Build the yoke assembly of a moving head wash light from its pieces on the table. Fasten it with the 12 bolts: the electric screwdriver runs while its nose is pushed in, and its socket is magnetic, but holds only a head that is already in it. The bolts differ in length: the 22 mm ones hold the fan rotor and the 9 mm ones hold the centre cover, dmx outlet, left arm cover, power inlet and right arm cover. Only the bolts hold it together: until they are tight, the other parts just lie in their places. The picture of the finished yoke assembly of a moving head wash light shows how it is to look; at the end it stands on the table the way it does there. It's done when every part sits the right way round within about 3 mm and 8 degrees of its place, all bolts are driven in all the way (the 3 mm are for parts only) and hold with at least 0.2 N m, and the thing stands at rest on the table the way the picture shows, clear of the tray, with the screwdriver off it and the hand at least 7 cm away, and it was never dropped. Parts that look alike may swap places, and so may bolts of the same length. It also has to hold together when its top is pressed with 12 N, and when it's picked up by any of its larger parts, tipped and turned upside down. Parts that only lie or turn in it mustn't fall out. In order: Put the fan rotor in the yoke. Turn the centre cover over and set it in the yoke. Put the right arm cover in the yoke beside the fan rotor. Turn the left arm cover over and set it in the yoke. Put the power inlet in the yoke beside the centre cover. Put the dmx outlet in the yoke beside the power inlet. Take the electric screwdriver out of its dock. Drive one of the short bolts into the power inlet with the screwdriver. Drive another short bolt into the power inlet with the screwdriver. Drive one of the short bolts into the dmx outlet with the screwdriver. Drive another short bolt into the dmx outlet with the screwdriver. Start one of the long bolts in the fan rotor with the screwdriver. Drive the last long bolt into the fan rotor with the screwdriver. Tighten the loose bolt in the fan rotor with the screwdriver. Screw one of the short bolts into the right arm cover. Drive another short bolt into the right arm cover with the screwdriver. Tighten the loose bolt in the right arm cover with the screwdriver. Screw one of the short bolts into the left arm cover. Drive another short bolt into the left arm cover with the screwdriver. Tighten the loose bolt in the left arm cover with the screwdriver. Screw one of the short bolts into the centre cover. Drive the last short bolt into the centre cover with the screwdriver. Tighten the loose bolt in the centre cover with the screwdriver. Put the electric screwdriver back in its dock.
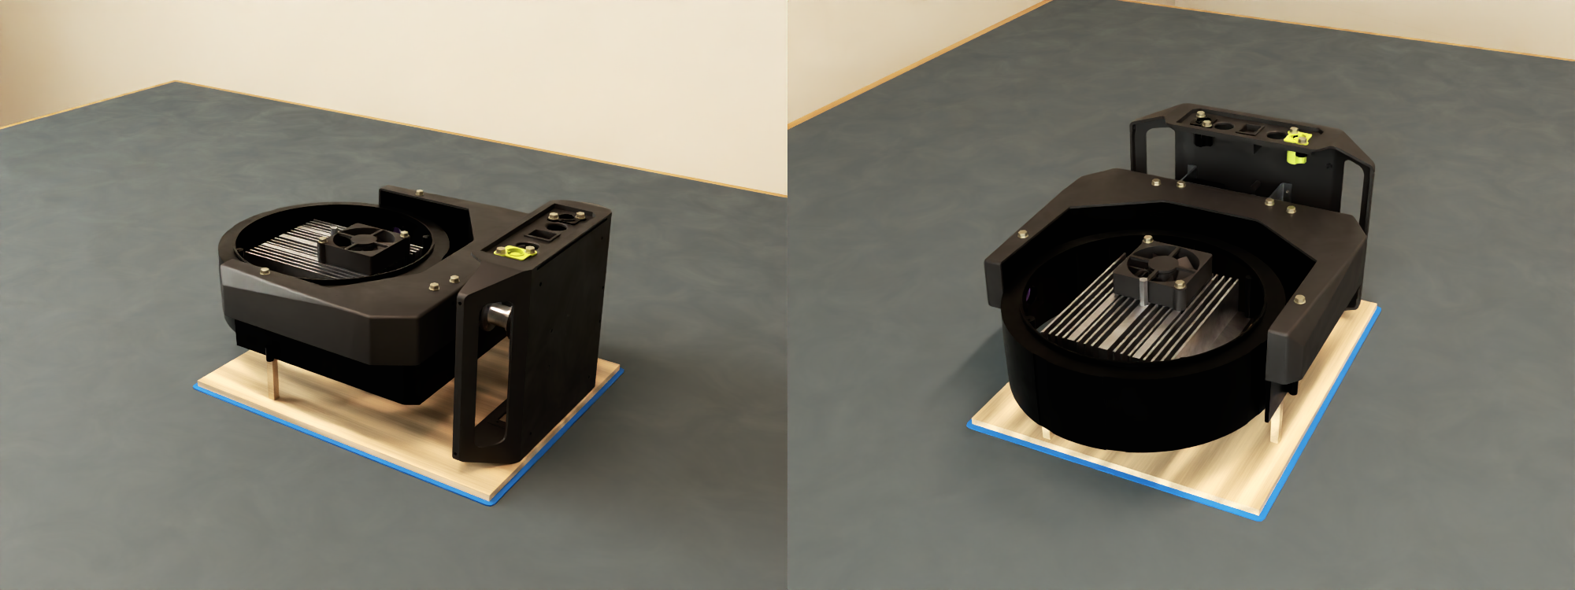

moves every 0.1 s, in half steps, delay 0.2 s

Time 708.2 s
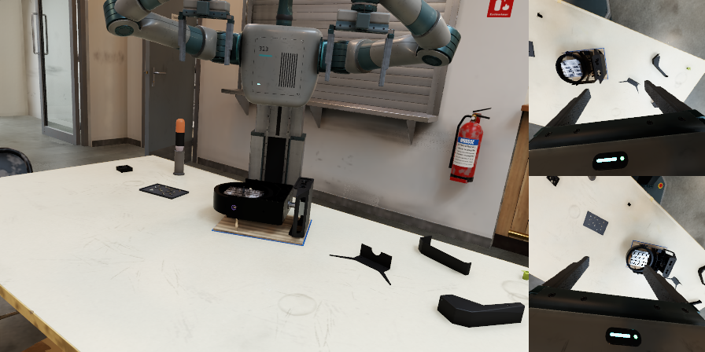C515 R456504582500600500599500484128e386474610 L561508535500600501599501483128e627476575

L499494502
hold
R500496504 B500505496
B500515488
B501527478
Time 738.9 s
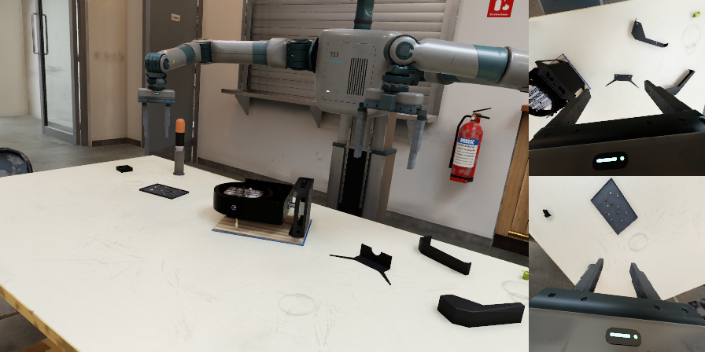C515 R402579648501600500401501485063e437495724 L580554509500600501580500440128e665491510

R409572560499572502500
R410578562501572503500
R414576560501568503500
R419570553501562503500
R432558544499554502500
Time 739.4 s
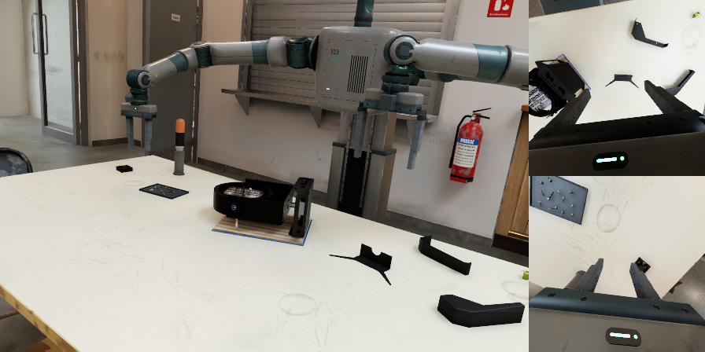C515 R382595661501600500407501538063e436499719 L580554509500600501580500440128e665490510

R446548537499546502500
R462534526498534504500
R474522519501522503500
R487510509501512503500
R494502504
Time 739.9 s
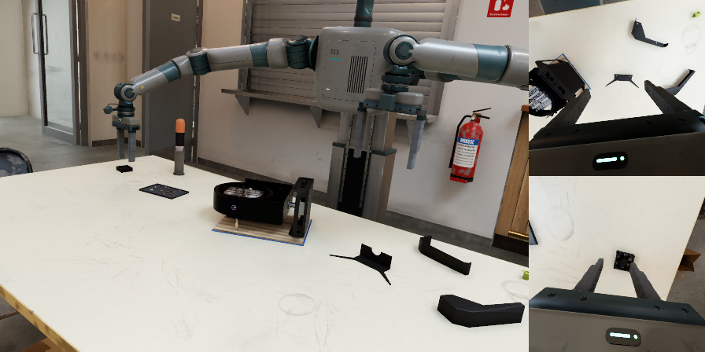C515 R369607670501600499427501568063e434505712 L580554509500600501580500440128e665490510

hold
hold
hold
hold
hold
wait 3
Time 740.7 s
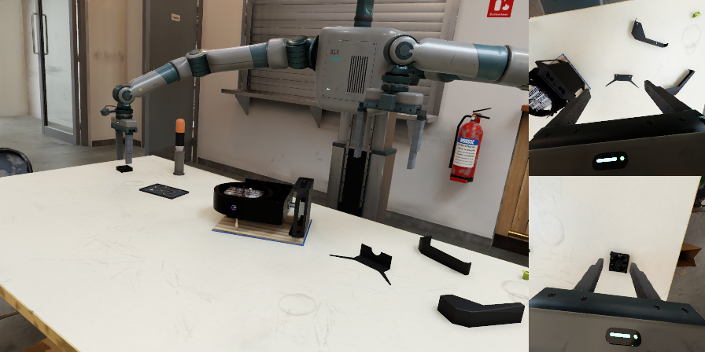C515 R368608671500600500429500570063e434506711 L580554509500600501580500440128e665490510

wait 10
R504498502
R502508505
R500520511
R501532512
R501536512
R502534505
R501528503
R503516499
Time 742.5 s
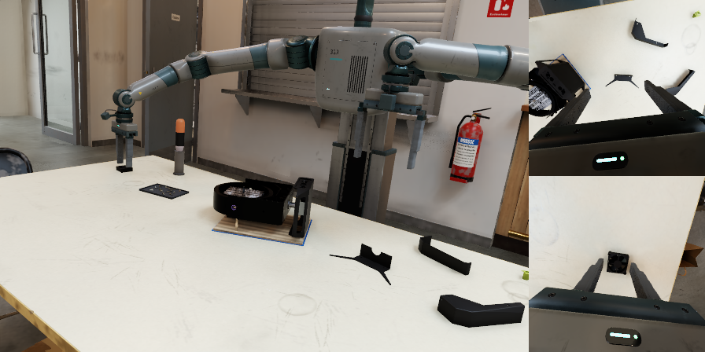C515 R367614673501600500429500570063e434509710 L580554509500600501580500440128e665490510

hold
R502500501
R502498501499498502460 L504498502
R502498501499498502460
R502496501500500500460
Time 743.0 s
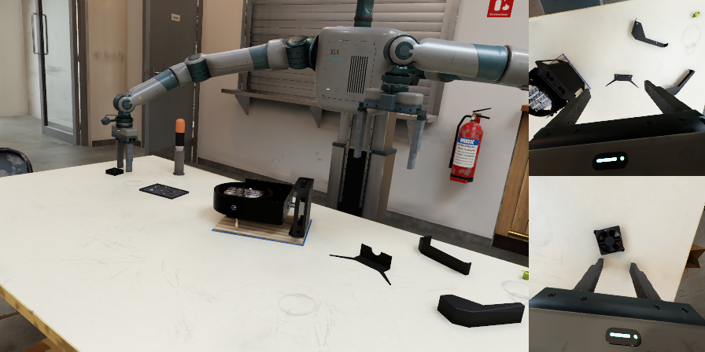C515 R367617673500600500429500570063e434511708 L580554509500600501580500440128e666490510

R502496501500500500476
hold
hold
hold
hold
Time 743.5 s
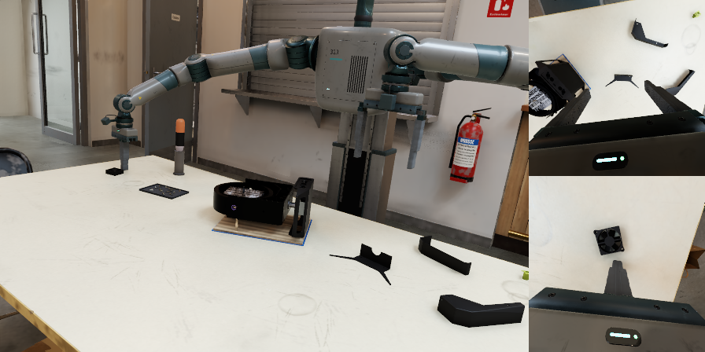C515 R367617673500600500428500570000e434511708 L580554509500600501580500440128e666490510

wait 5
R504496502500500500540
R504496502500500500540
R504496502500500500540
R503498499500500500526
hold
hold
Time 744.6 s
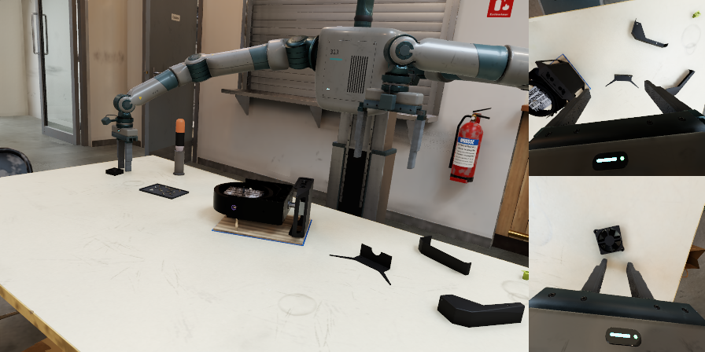C515 R367617673500600500428500570063e434511709 L580554509500600501580500440128e666490510

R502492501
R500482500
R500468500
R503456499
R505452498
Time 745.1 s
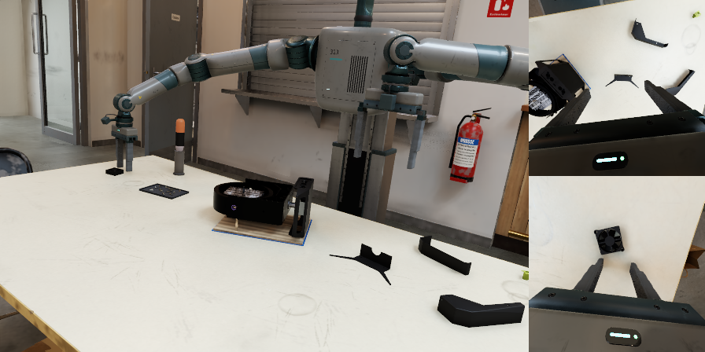C515 R367616673500600500428500570063e434510709 L580554509500600501580500440128e666490510

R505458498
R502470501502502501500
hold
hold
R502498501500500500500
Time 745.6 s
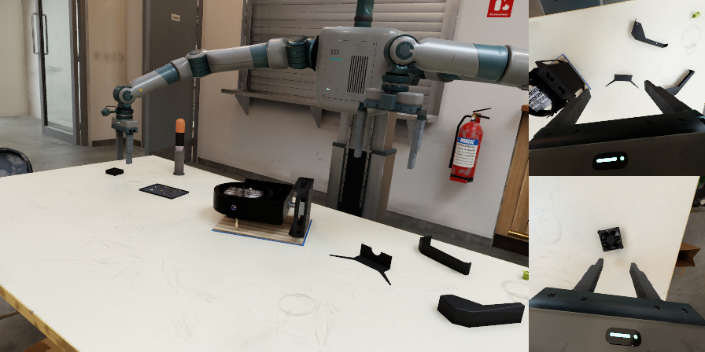C515 R367608672500600500429500570063e434506712 L580554509500600501580500440128e666490510

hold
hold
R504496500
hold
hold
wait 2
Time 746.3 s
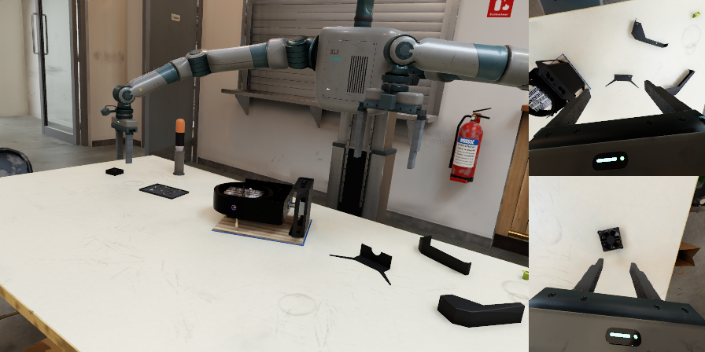C515 R367608672500600500429500570063e434506712 L580554509500600501580500440128e666490510

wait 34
R502488501
R504474500
R504448500
R504424502
R504412502
R504414500
R504430500
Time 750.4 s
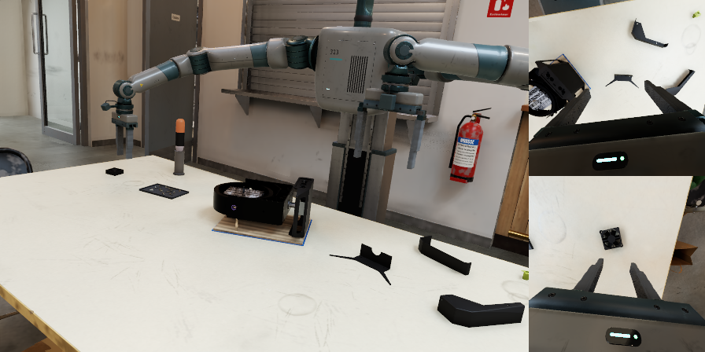C515 R367602672500600500429500570063e435503715 L580554509500600501580500440128e666490510

R504450500
R504472502
hold
hold
hold
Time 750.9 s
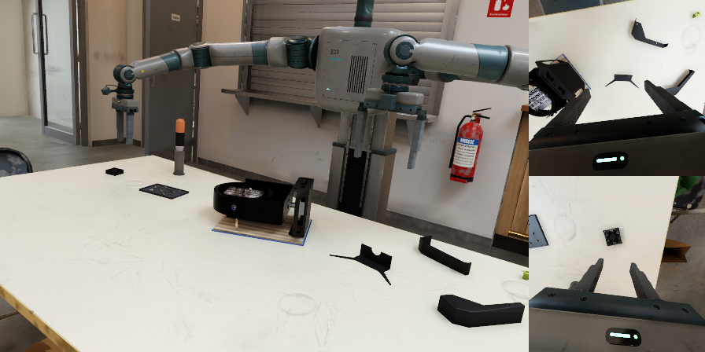C515 R368588672500600500429500570063e435498720 L580554509500600501580500440128e666490510

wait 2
L502500501
R503508499 L502510501
R503526499e498526495 L502528501e496530498
R503546499e498548495 L504548500e498550499
R502558501e499566497 L504560500e498566499
R502560501e499568497 L503562499e498568499
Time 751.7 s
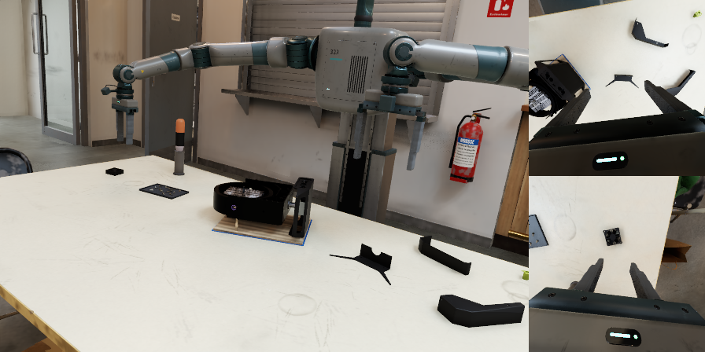C515 R368591672500600500429500570063e435501719 L580557509500600501580500440128e665494510

R504554502e499560497 L502556501e496560498
R503540499 L502542501
hold
hold
R504500502 L504502502
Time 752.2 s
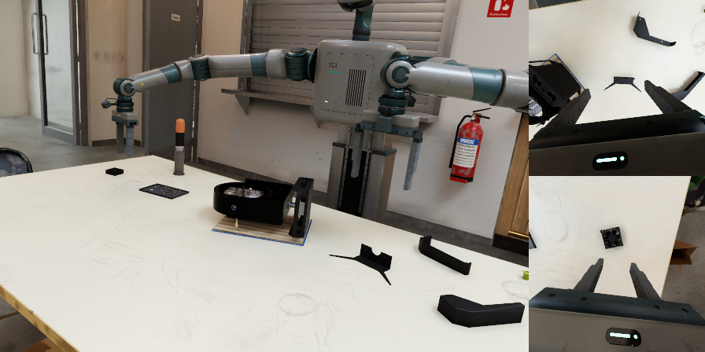C515 R368603672500600500429500570063e435511719 L580569509500600501580500440128e666505510

hold
hold
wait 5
R502498496500498500500 L502496501500498500500
R498500486500492500500 L502488501500492500500
R493504473500482500500 L502474501500482500500
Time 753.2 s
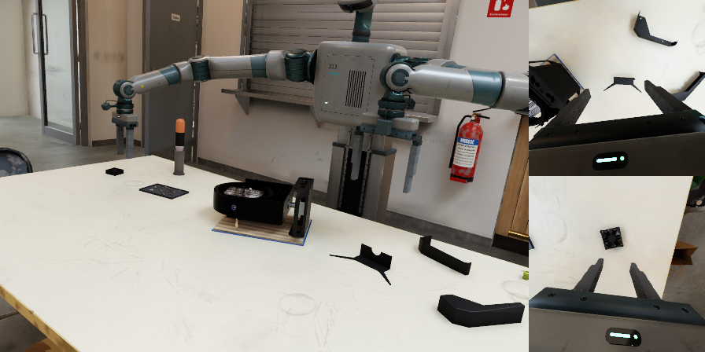C515 R368603672500600500429500570063e435511719 L580569509500600501580500440128e666505510

R484510453500470500500 L504454502499470502500
R478514442500460500500 L504442502499460502500
R477516435500458500500 L504436502500458500500
R480516443499464502500 L504444502500464500500
R485512456499472502500 L502456501500472500500
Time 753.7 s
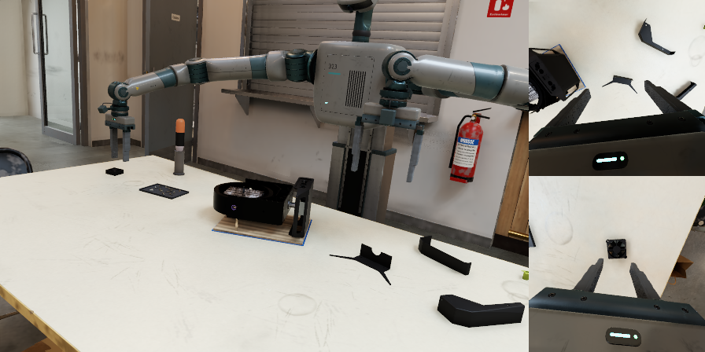C515 R364606663501600500416500554063e433515708 L580560510500600501591501458128e666501510

R489508471499482502500 L504470502500482500500
hold
hold
hold
hold
